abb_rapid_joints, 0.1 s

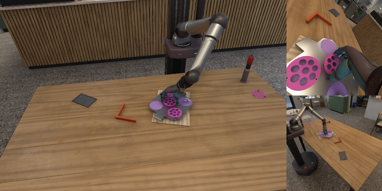R joints -22 66 -44 89 7 51 111, 506 -174 45, 2 -3 -100, -52 -85 1, 81, tips 15 0 124, 22 95 126, 4 96 125, -13 92 121, -28 93 108. Torso joints 679. Base. Camera 1454 -401 877, -78 5 -62, 10 99 -4
MoveAbsJ [-22.0,65.6,-44.0,89.4,6.7,50.6,111.0], vmax, fine, tool0;
g_MoveTo 80.5;
Set_thumb [14.7,-0.2,124.4];
Set_index [21.6,94.7,126.0];
Set_middle [4.1,95.9,125.3];
Set_ring [-12.8,91.7,121.5];
Set_little [-27.9,92.7,107.8];
Set_torso [679.0];
Set_base [0.0,0.0,0.0];

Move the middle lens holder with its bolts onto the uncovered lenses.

MoveAbsJ [-23.4,63.5,-44.8,90.5,5.9,51.3,110.3], vmax, fine, tool0;
g_MoveTo 65.5;
Set_thumb [14.3,6.7,124.8];
Set_index [21.8,93.8,126.1];
Set_middle [3.9,91.8,125.5];
Set_ring [-12.7,90.0,122.1];
Set_little [-27.9,93.1,108.5];
Set_base [0.0,0.1,0.0];
